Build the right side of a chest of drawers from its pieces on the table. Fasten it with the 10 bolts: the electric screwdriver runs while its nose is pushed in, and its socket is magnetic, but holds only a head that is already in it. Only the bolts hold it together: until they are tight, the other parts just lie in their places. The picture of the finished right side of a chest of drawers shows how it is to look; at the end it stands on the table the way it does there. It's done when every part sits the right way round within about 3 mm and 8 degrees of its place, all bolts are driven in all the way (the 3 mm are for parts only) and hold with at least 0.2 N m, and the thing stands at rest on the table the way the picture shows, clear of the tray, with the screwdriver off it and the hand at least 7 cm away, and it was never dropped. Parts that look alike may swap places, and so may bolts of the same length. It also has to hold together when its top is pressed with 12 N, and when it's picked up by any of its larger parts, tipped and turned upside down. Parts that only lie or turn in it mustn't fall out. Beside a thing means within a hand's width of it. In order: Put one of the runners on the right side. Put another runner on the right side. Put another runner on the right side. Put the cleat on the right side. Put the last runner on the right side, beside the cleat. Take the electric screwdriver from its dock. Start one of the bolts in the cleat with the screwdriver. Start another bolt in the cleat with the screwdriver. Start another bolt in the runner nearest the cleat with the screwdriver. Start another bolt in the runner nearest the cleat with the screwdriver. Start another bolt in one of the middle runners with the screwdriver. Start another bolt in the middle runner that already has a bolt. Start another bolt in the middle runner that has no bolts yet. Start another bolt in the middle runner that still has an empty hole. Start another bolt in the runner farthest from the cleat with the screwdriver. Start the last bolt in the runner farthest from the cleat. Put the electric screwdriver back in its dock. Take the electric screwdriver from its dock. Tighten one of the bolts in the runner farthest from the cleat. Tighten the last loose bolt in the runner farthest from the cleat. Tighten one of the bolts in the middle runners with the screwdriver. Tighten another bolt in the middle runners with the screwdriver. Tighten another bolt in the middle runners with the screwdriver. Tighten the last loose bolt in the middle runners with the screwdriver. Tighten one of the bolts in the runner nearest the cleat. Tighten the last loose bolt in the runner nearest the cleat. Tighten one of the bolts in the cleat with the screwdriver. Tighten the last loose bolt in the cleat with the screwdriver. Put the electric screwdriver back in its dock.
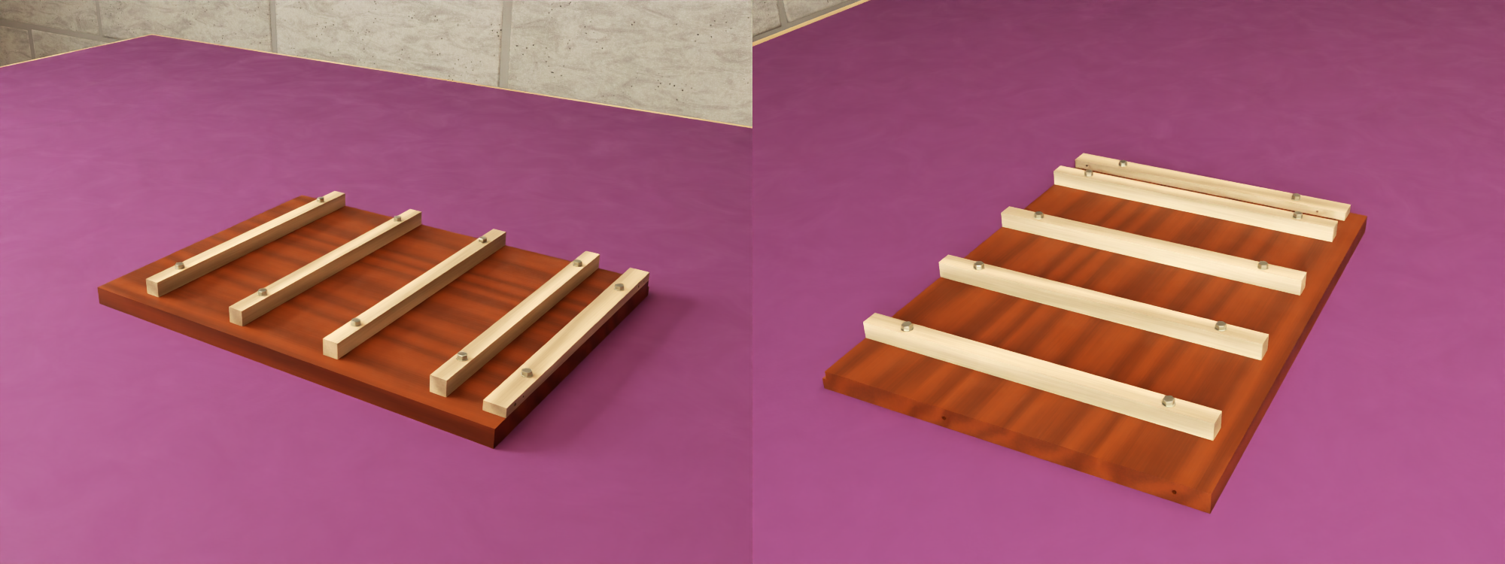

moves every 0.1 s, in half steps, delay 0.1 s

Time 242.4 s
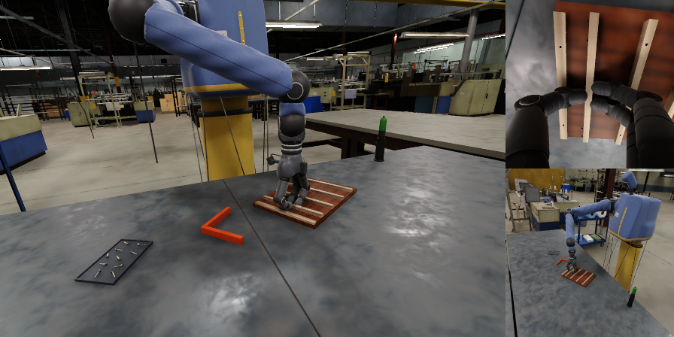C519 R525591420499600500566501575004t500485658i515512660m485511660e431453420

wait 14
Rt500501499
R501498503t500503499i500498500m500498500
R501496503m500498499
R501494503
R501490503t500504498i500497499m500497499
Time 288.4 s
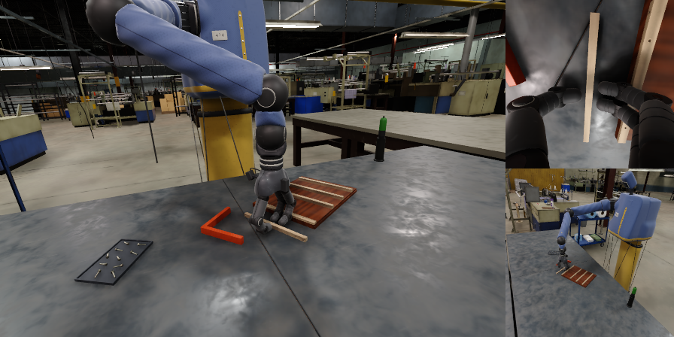C519 R509594397500600501568500574024t500476659i515522660m485522660e418454419

hold
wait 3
Rm500501500
R501498503
R501502503
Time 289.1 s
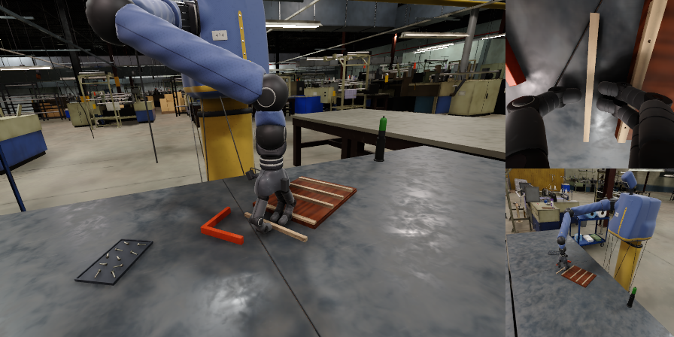C519 R509593397500600501568500574024t500476659i515522660m485522660e418454419

R501504503t500506500i500495500m500495500
Rt500505500
Ri500495500
R499502502t500503500i500495500m500495500
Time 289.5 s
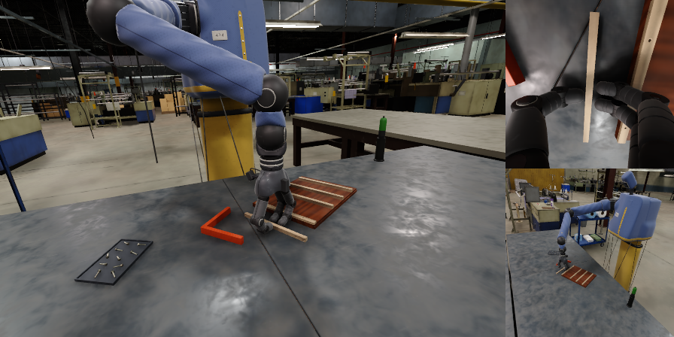C519 R509594397500600501568500574015t500481658i515518660m485518660e418454419

Ri500496500m500495500
Rt500503500
Rt500500501i500500501m500501500
Rt500504497i500496498m500497498
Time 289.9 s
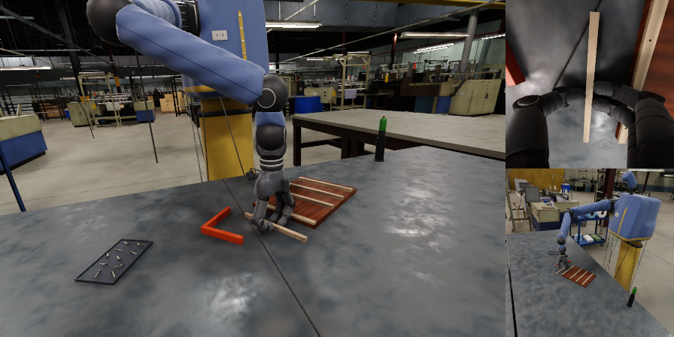C519 R509594397500600501568500574009t500483658i515514660m485514660e418454419

Rt500508495i500492496m500493496
Rt500510494i500491495m500491496
Rt500508496i500493497m500493497
Ri500493497m500493497
Rt500507497m500493498
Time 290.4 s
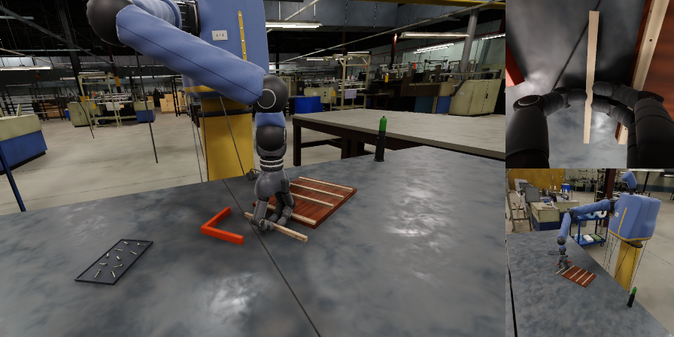C519 R509594397500600501568500574006t500484657i515513659m485513658e418454419

Ri500494498m500494498
Rt500506497
Ri500495498m500495498
Rt500505498
Rm500496498
Rt500504499i500496499m500496499
hold
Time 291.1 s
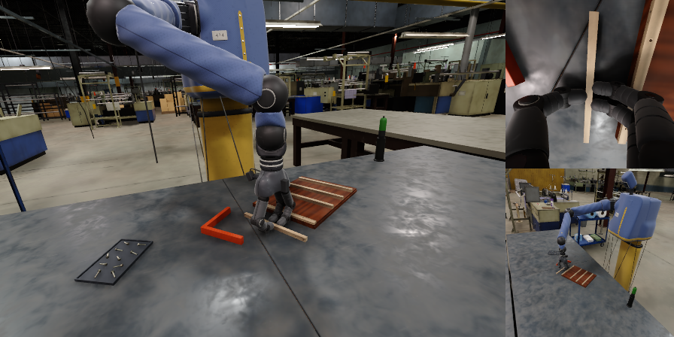C519 R509594397500600501568500574006t500484657i515512659m485513659e418454419

Rm500497499
hold
Rt500503499i500497499
hold
hold
hold
hold
Rm500498499
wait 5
Rt500502499i500498499
R501498503
R501496503
R501492503t500502499
R501484503
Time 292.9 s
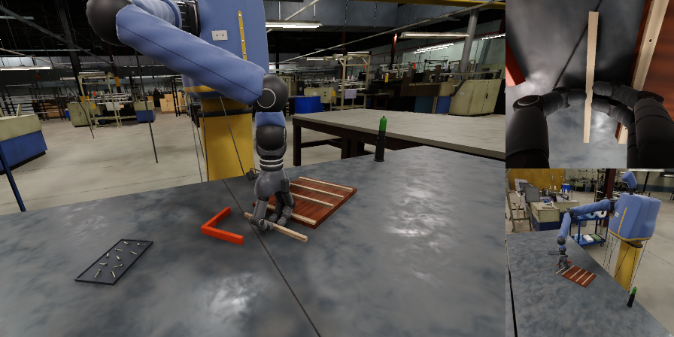C519 R509594397499600501568500574007t500483658i515513660m485513659e418454419

R501474503m500499500
R505456508
R513440517
R529440538m500498499
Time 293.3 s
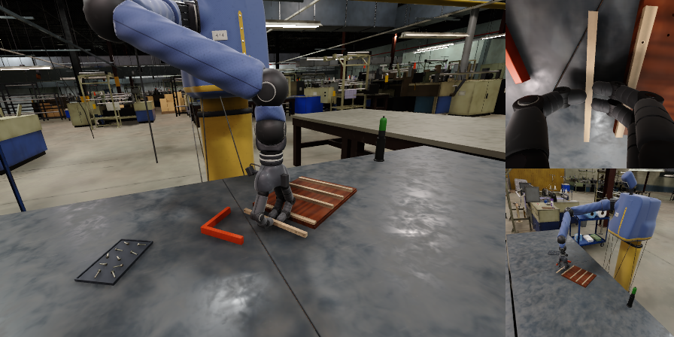C519 R510589397500600501568500574007t500483658i515513660m485513660e417451419

R545452563
R552470574503500499500e532496499
R551486572
R541508562
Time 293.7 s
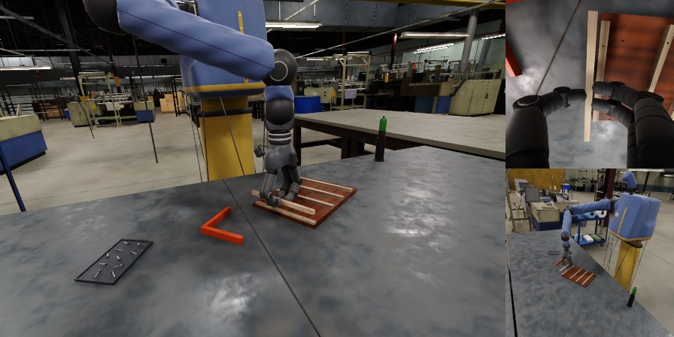C519 R517579408500600501568499574007t500483658i515513660m485513660e420447418

R532524548
R518534528
R509534516
R502524505
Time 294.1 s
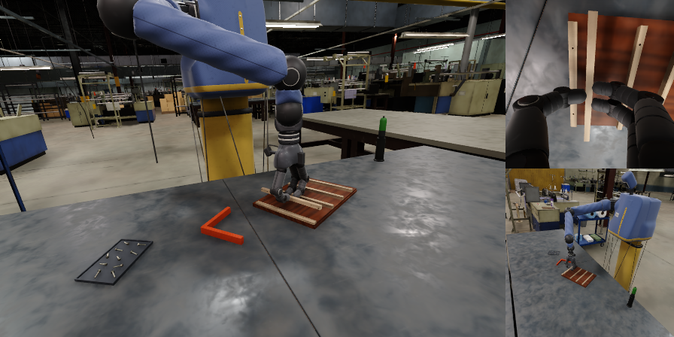C519 R524585418500600501568499574007t500483658i515513660m485513660e426453419

R502514501
hold
hold
R501498503
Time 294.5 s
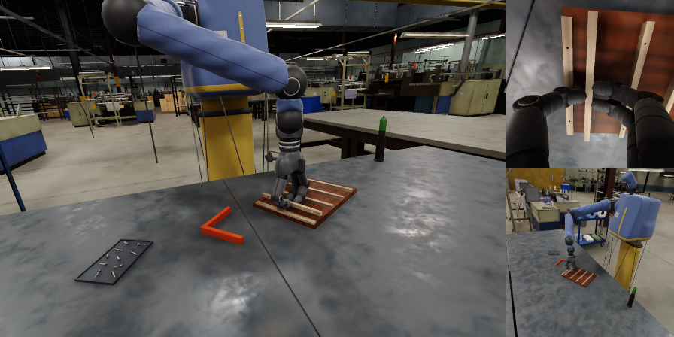C519 R524588418500600502568499574007t500483658i515513660m485513660e427454420

hold
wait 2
Rt500502500
Ri500499500
hold
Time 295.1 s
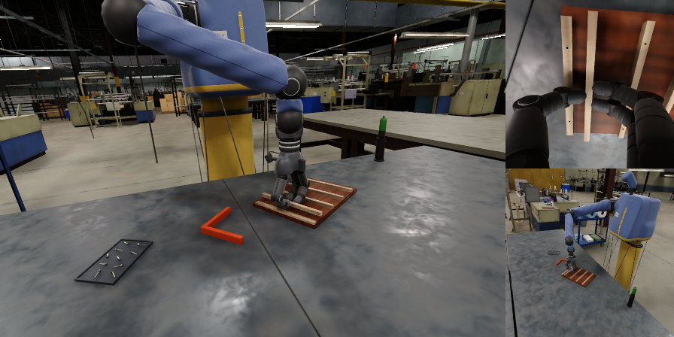C519 R524588418500600502568499574008t500483659i515513660m485513660e427455420

Rt500503499i500498500m500497499
Ri500497499
hold
hold
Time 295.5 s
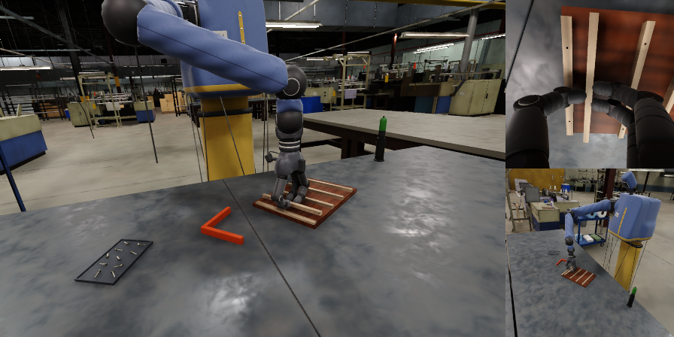C519 R524588418500600502568499574007t500483659i515513660m485513660e427455420

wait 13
R501502503497500501500t500503498
R501504503497500503500
R501506503497500503500
R501504503497500503500
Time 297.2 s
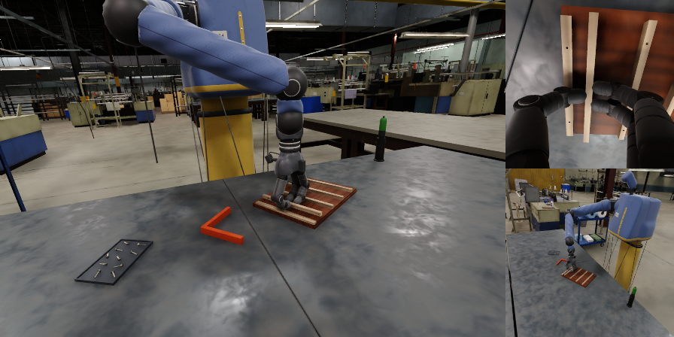C519 R524589418500600500568500574007t500483659i515513660m485513660e428455420

R501504503497500503500
R501504503
R501504503
hold
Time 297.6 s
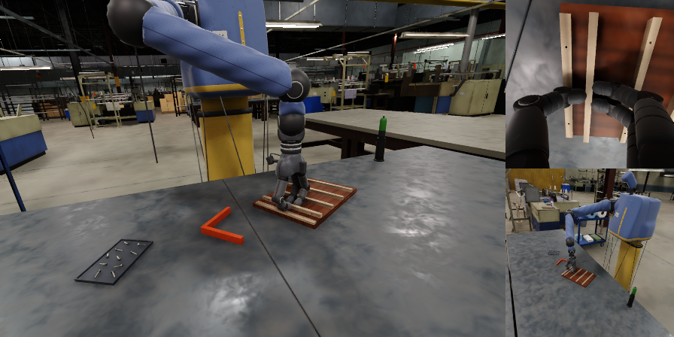C519 R524590418498600499568502574007t500483658i515513660m485513660e429455420

hold
hold
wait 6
Rt500502500
hold
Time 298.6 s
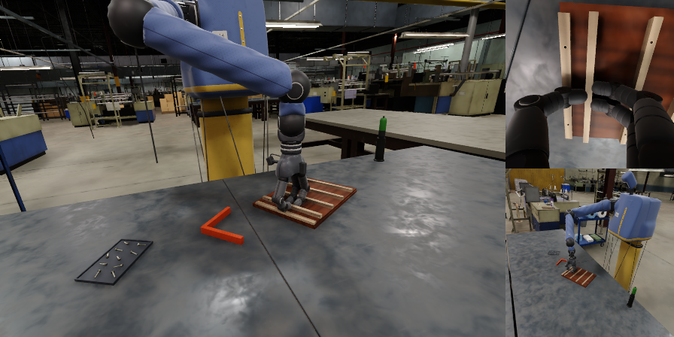C519 R524590418498600499568503574004t500485657i515511660m485512659e430456420

hold
Ri500498499
Rm500498499
Rt500502499
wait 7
Rm500498500
hold
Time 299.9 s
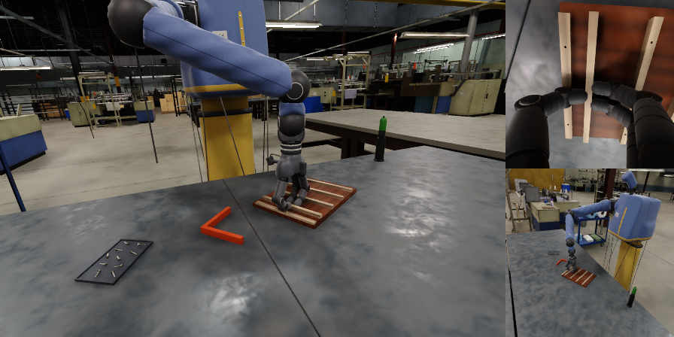C519 R524590418498600499568503574004t500485658i515511660m485512659e430456420

hold
hold
R499500502i500498500
hold
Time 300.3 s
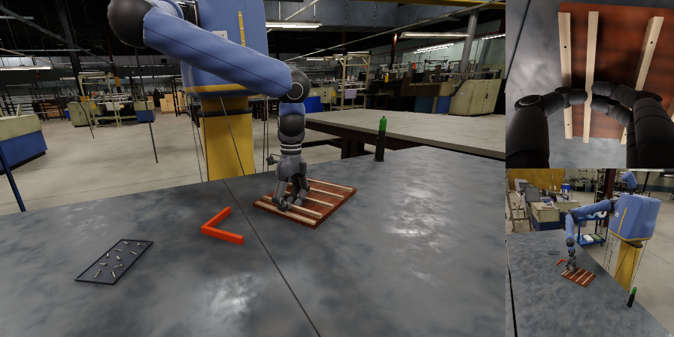C519 R524590418498600499568503574004t500485658i515511659m485511660e430456420

R500502500m500498499
R502504501i500498499
Rm500497499
R501504503
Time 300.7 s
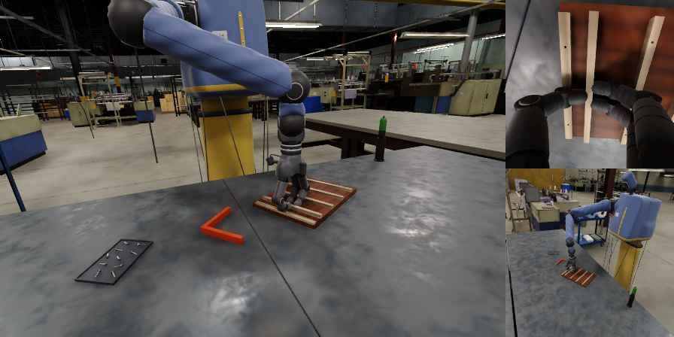C519 R524591418498600499568503574003t500485657i515510660m485511659e430456420

R501498503t500503500
hold
R499498502
Ri500497499
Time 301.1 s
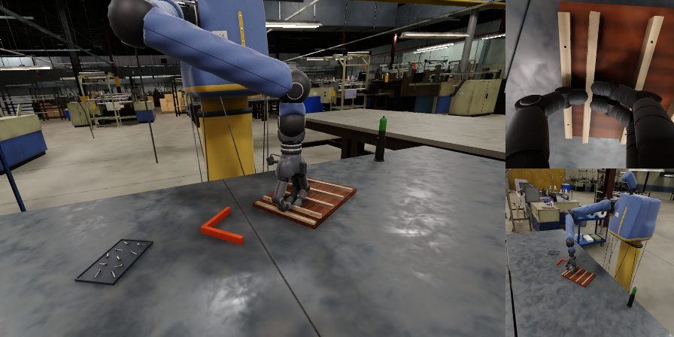C519 R524590418498600499568503574003t500486658i515511660m485511660e430456420

hold
hold
Rm500497499
hold
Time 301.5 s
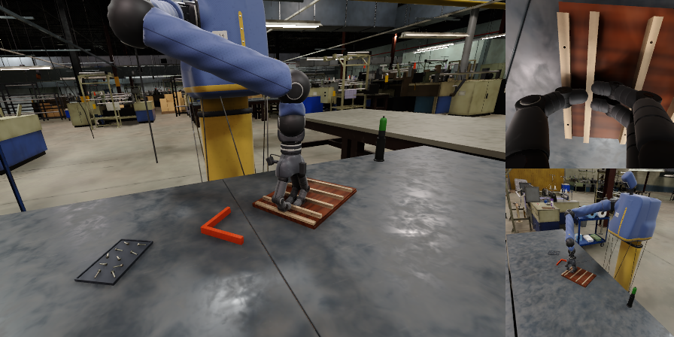C519 R524590418498600499568503574004t500485658i515511660m485512660e430456420

hold
hold
hold
hold
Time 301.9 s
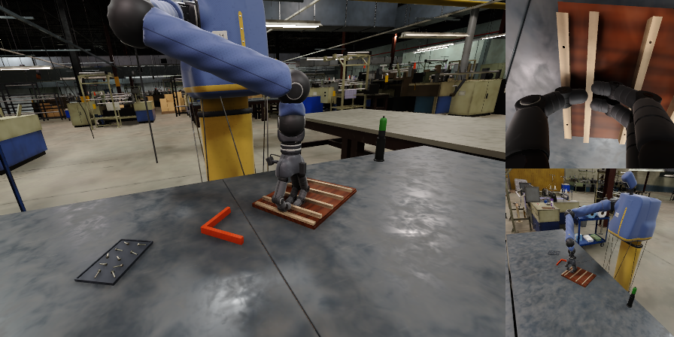C519 R524590418498600499568503574002t500486658i515510660m485510660e429456420

hold
hold
hold
Rt500502499
hold
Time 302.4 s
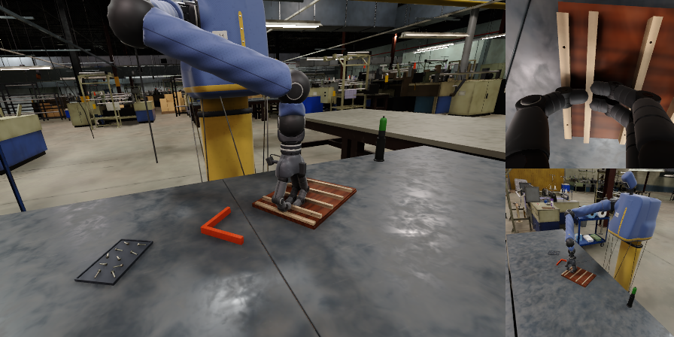C519 R524590418498600499568503574001t500486658i515510660m485510660e430456420

hold
hold
hold
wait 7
R502496501503500499500
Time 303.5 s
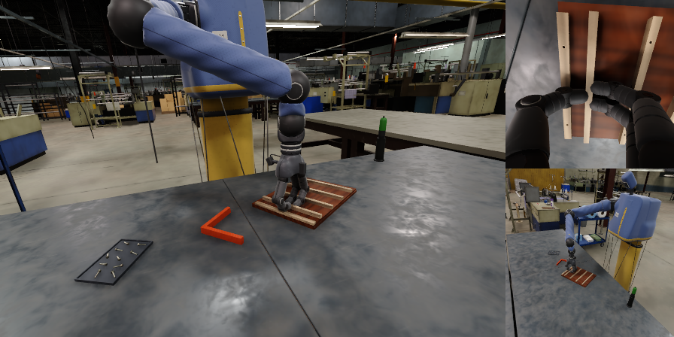C519 R524590418498600499568503574001t500486658i515510660m485510660e429456420

R500492500506502494500
R498492499506502494500
hold
hold
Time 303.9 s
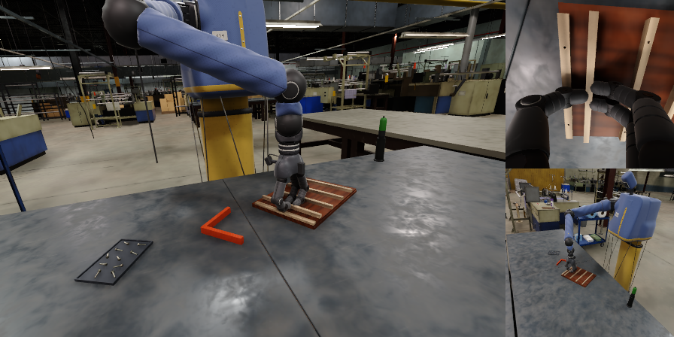C519 R524590417501600502568498573001t500486658i515510660m485510660e426456420

hold
hold
hold
hold
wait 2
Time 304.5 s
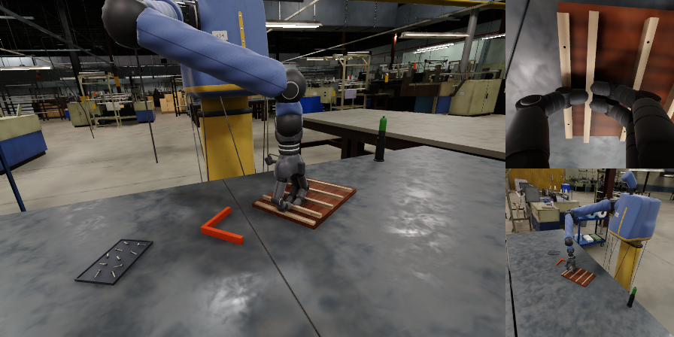C519 R524590417501600502568498573001t500486658i515510660m485510660e426456420

hold
hold
hold
hold
hold
Rm500498499
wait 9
Rt500502500
hold
Ri500497499
Rt500502499
